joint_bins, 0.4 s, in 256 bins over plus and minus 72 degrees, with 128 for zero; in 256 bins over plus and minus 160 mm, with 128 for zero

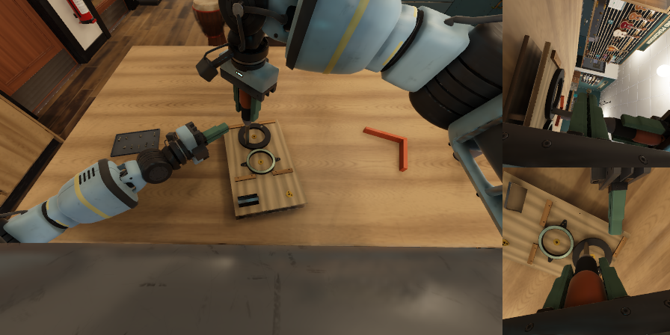R joints 124 9 -83 80 -89 95 -68, 536 16 180, 4 4 -100, 65 76 6, 37. L joints 65 46 -59 109 64 2 -102, 559 87 94, 62 -78 0, 0 0 100, 2. Torso joints 350. Base. Camera 198 2 475, 52 0 -86, 1 -100 0

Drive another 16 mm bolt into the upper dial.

128 128 128 128 128 128 128 63 128 128 128 128 128 128 128 0 128 128 128 128
